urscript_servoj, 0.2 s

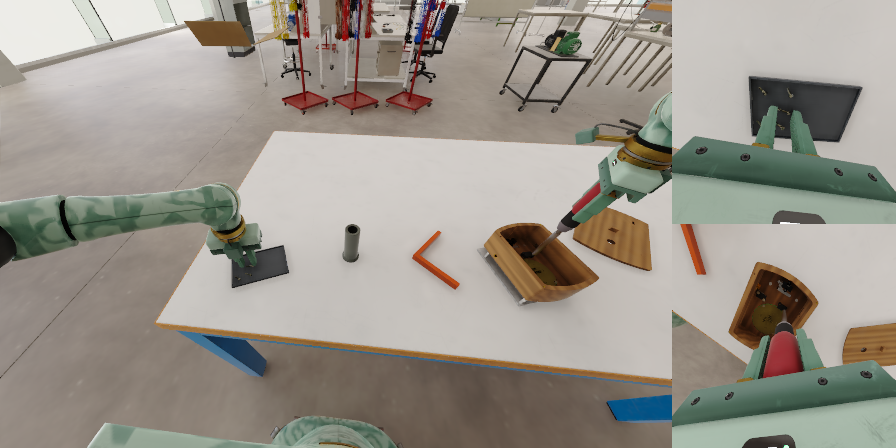R joints 85 56 -56 67 123 -133 -4, 562 -477 969, 1 1 -100, 86 -50 0, 35. L joints 87 53 -99 102 102 -86 -87, 480 275 789, 0 0 -100, 26 -97 0, 20. Torso joints 266. Base. Head 6 48. Camera 174 8 1300, 67 6 -74, 10 -100 0
servoj([1.4849, 0.9704, -0.9787, 1.1776, 2.1475, -2.3248, -0.0612]) # right
rq_move(174) # right
servoj([1.5128, 0.9230, -1.7223, 1.7880, 1.7847, -1.5073, -1.5268]) # left
rq_move(209) # left
set_torso([0.266])
set_base([0.000, 0.000, 0.0000])
set_head([0.0960, 0.8329])

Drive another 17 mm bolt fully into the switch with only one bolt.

servoj([1.4773, 0.9705, -0.9751, 1.1779, 2.1399, -2.3149, -0.0688]) # right
rq_move(199) # right
servoj([1.5256, 0.9248, -1.7320, 1.7871, 1.7930, -1.5045, -1.2501]) # left
rq_move(216) # left
